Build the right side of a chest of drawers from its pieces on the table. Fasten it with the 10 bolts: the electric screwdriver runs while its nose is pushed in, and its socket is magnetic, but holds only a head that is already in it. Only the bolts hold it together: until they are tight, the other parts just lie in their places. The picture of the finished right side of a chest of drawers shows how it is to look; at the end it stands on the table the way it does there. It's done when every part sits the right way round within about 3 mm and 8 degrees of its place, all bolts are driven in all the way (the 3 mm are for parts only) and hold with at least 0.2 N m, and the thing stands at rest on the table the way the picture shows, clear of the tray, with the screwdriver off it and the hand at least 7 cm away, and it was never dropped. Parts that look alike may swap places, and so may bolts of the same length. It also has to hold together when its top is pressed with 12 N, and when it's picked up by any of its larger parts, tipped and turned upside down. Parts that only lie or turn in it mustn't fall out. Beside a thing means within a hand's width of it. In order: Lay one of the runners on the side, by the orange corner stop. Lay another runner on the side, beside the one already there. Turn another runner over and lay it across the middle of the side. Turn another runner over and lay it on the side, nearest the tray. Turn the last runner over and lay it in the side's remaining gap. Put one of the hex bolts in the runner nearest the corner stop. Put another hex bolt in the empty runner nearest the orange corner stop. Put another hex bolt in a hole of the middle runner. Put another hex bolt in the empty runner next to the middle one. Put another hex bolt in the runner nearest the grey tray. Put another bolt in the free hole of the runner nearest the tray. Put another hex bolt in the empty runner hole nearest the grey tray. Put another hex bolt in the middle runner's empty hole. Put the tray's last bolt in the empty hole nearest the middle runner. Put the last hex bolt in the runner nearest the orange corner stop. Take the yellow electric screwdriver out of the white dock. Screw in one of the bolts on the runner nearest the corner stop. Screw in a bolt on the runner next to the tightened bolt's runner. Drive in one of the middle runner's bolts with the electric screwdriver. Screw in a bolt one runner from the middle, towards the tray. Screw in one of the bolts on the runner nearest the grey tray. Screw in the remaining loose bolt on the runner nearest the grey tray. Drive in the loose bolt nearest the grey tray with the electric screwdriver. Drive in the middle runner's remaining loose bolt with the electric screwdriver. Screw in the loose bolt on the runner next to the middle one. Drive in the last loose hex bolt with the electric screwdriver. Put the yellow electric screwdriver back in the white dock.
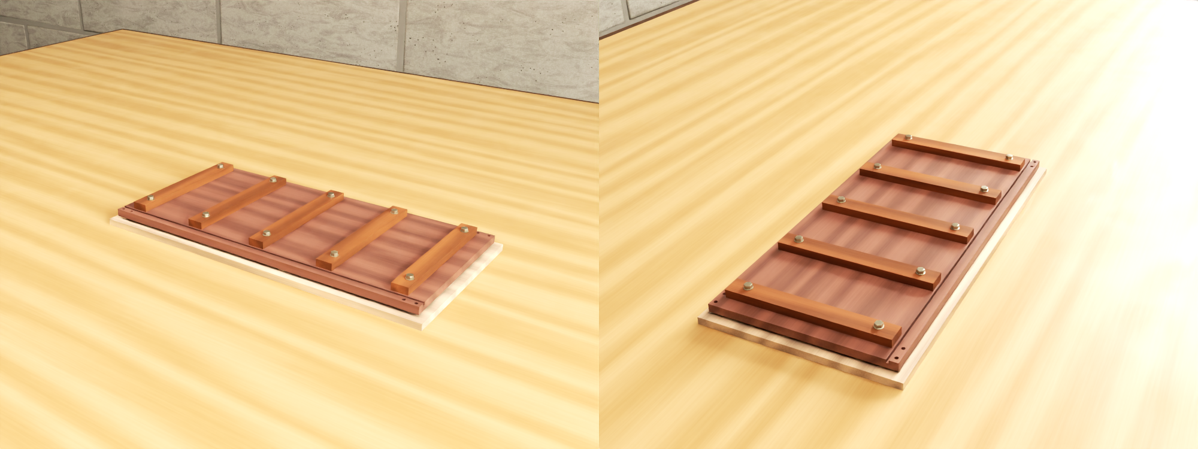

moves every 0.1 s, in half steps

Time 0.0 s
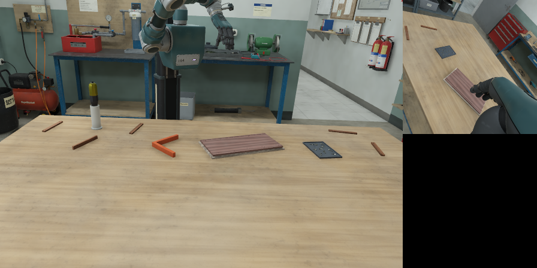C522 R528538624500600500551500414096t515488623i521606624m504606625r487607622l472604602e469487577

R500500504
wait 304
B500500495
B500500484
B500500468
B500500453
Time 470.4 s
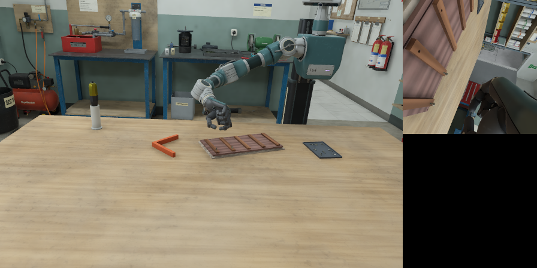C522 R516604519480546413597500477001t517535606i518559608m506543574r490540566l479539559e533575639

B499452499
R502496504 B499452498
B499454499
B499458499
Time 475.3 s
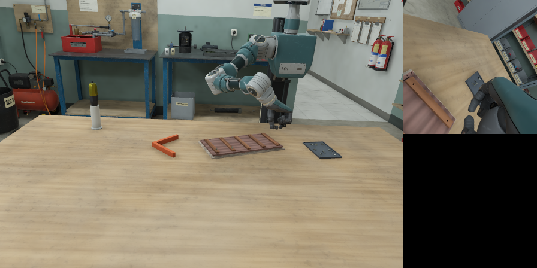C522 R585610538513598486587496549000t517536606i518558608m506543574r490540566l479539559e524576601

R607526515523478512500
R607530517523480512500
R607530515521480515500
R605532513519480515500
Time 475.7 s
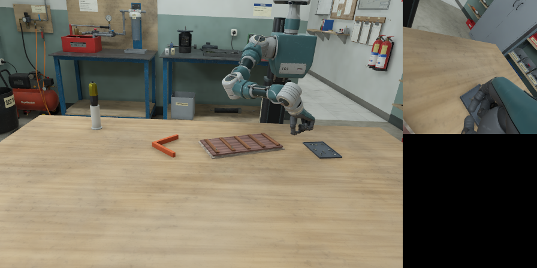C522 R606616541504600503579495561000t517536606i518558608m506543574r490540566l479539559e543577589

R603534515519480515500
R589538514515484513500
R563536512511488509500
R535530508506494506500
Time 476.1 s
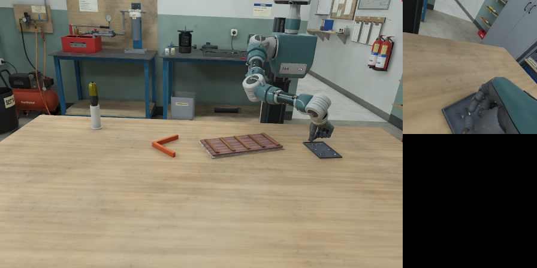C522 R623623544494599515572494569000t517536606i518558608m506543574r490540566l479539559e564577583

R514516505502496502500
hold
R502498502
hold
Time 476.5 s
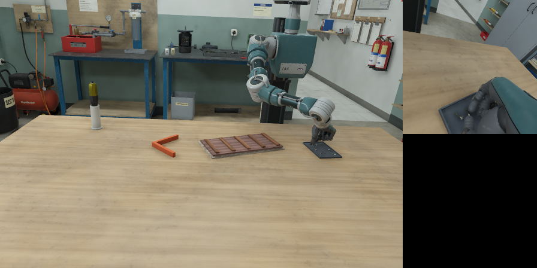C522 R625625545493599516571494570000t517536606i518558608m506543574r490540566l479539559e567577583

hold
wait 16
R500500504498498502500e498494496
R500502504498496502500
R498502504
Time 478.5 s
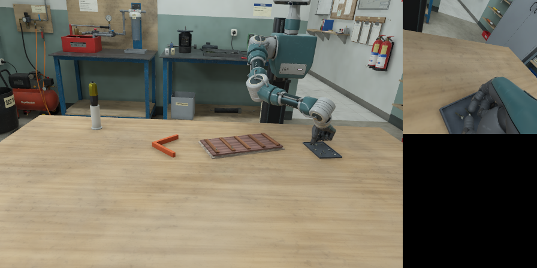C522 R624626545492599515570495571000t517536606i518558608m506543574r490540566l479539559e566577583

R498502504500496500500
R498502504500496500500
R500502504498494502500
R500502504
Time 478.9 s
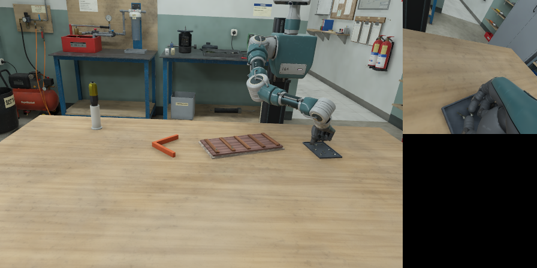C522 R624626545491599514568496573000t517536606i518558608m506543574r490540566l479539559e567577582

R500502506498496500500
R498502504500496500500
R498500504500496502500
R500500504498496502500e502490496
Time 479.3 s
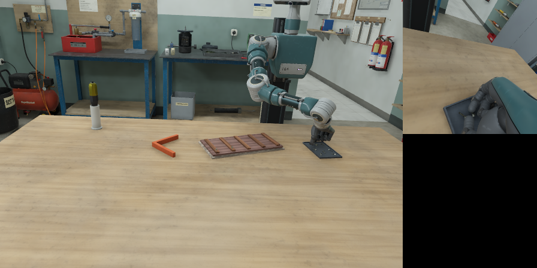C522 R623627546490599513566496575000t517536606i518558608m506543574r490540566l479539559e567577582

R500500506498496500500
R498500504498496500500e498488494
R498502506500496502500
R498502504498496502500
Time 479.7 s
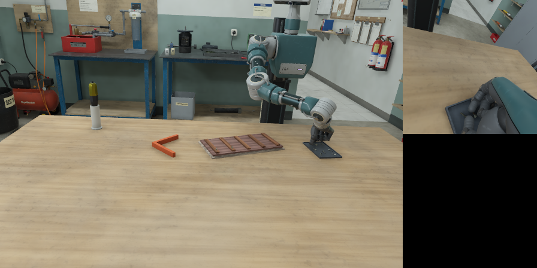C522 R623627546489599512564497577000t517536606i518558608m506543574r490540566l479539559e566575582

R500502504498496500500
R500502504498496500500
R500502504500496500500
R500502504500496502500
